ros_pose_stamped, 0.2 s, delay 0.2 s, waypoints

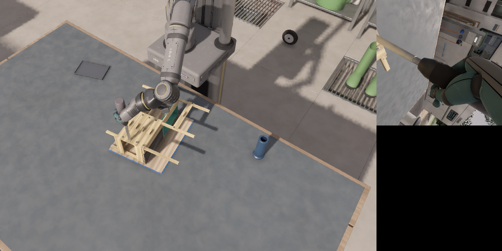R 550 114 255, -8 -85 -52, 99 0 -14, 0, tips 13 40 103, 16 47 103, 4 28 98. Base. Camera 972 724 1138, -48 -35 -81, -60 80 1
pose: {position: {x: 0.5502, y: 0.1136, z: 0.2546}, orientation: {x: 0.593, y: 0.639, z: -0.387, w: 0.300}}
gripper: {position: 0.0000}
thumb: {thumb_x: 0.0129, thumb_y: 0.0402, thumb_z: 0.1031}
index: {index_x: 0.0161, index_y: 0.0467, index_z: 0.1032}
middle: {middle_x: 0.0044, middle_y: 0.0281, middle_z: 0.0976}
base: {forward: 0.0000, left: 0.0000, turn_left: 0.000}

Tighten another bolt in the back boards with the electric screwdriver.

pose: {position: {x: 0.5499, y: 0.1133, z: 0.2524}, orientation: {x: 0.593, y: 0.637, z: -0.389, w: 0.304}}
gripper: {position: 0.0001}
thumb: {thumb_x: 0.0175, thumb_y: 0.0544, thumb_z: 0.0970}
index: {index_x: 0.0164, index_y: 0.0358, index_z: 0.0984}
middle: {middle_x: 0.0046, middle_y: 0.0265, middle_z: 0.0964}
base: {forward: 0.0003, left: 0.0006, turn_left: 0.000}
